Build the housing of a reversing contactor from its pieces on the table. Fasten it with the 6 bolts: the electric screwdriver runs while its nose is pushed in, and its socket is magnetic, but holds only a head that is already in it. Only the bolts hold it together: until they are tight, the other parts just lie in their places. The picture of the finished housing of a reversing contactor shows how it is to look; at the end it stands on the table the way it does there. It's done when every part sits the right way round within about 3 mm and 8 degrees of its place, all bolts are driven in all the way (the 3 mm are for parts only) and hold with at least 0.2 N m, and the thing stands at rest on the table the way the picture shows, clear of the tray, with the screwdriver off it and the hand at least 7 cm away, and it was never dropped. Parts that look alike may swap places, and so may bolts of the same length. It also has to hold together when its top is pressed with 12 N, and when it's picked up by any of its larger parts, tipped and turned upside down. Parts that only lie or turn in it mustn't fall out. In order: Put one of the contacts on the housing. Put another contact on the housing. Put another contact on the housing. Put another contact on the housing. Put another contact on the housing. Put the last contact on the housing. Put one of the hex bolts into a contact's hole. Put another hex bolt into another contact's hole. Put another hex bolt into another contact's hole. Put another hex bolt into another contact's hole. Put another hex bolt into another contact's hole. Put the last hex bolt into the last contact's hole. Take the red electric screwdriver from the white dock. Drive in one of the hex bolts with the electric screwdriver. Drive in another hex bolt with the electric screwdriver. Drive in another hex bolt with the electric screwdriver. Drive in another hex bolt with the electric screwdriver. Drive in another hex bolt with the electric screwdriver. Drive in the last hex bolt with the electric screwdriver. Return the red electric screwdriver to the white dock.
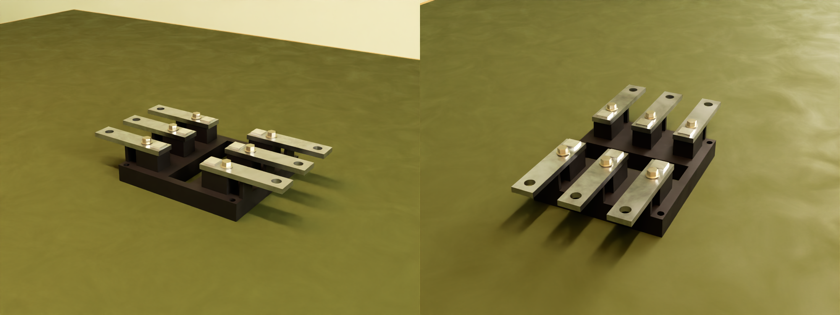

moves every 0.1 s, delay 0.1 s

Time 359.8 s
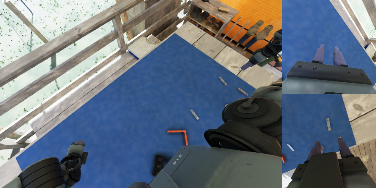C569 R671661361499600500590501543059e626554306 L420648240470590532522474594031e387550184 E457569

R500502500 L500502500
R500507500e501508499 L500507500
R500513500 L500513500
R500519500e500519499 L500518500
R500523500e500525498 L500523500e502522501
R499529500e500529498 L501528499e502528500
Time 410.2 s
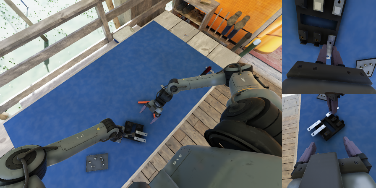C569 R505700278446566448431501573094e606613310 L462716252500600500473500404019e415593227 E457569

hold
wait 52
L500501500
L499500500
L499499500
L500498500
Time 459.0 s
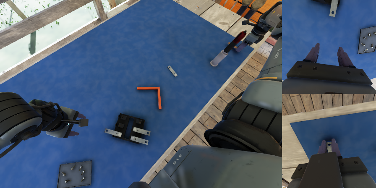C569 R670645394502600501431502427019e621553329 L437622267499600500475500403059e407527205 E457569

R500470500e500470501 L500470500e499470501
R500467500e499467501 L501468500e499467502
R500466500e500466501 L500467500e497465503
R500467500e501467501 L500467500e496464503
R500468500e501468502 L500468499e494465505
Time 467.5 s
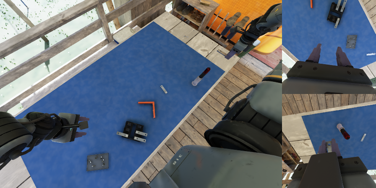C569 R636648371502600501432502427019e606528319 L435631261513598513493514401050e396538189 E457569

R455498471 L510511497505491491500
R457496470 L511510498505491490500
R458496470 L511509498505492490500
R457498471 L511509497505492490500
R457501472498498502500 L511509497505491490500
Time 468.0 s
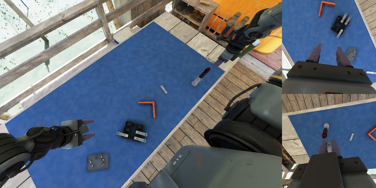C569 R612647354502600501432502427019e598513313 L441637259527593526513524404050e391549178 E457569

R458504472496496504500e503495493 L511509498505491489500
R458506471494494507500 L511510498504492489500
R458508471492491510500 L509511498504493489500
R458510471491490511500 L508510499504493489500
R458511469491489512500 L509508498504492489500
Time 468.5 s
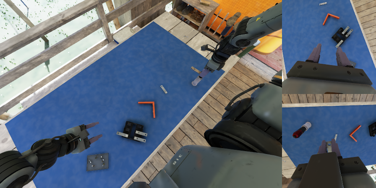C569 R589650338491599490441487420019e598511310 L447642258540583539533526409050e389560167 E457569

R459511468491489513500 L510508497503493488500
R460511467492490514500 L510509496503493488500
R459510467492490514500 L509510497503493488500
R459510466493490514500 L510510496503494488500
R459509468494490515500 L510509497503494487500
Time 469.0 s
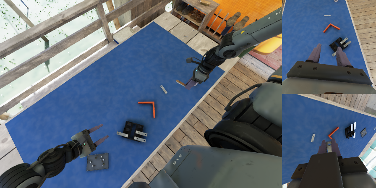C569 R566656320471591471465461415019e603520315 L452647257551570550551522417050e390569158 E457569

R458507470494490516500 L510509497502494487500e503512489
R458507470494491516500e509532513 L509509497502494487500
R458508470494491516500 L509509498502495487500
R460509468495491516500 L510509497502495487500
R461508469495492516500 L510508497502495487500
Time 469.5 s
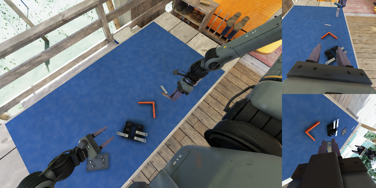C569 R542661302453575454495445416019e609537322 L458653255561554558563511423050e392578152 E457569

R461508470495493516500 L509508497502496487500
R461507471496494517500 L508508497501496487500
R462506472497494516500 L507508498501496487500
R463507473497495516500e518584474 L508508497501497488500e502512503
R462508473497495516500 L508509496501497488500
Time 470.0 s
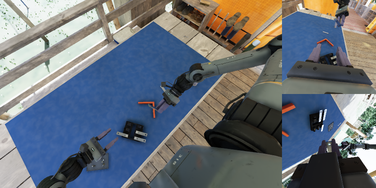C569 R521666286439554441524442422019e620573319 L462657254567536565570496429050e394586150 E457569

R460508472497495517500 L507508497501497487500
R460508470497495518500 L508508497501498486500
R461508470497496518500 L508509497501498486500
R462507471497497518500 L508509496501498486500
R462506472498498518500 L509509495501499487500
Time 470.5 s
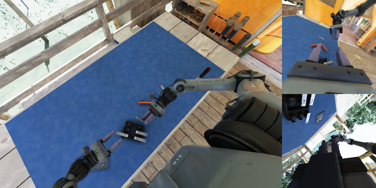C569 R499670269431527433549450429019e615611306 L467661252571517568570479432050e396594152 E457569

R462506474498499518500 L508508495501499488500
R465506476498499517500 L506506497500499489500
R470504478498499514500 L505505498500500492500
R481502485499500509500 L503503499500500495500
R492501493500500504500 L502501500
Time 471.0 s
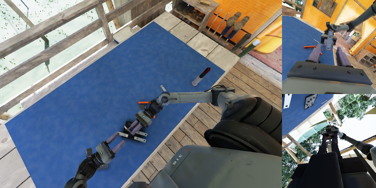C569 R480673255428503430565464432019e599632298 L471665250573502569565466432050e399603154 E457569

R499501498
L500500500
R500500500
hold
hold
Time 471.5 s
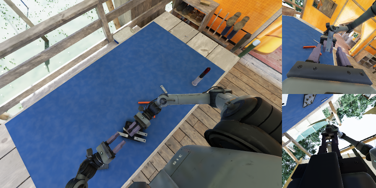C569 R479673254428501430565466432019e596633297 L471665250572501569565465432050e400604154 E457569

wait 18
L501500501500500500487
L503499503
L506499506
L510498511
L513498515499499500500
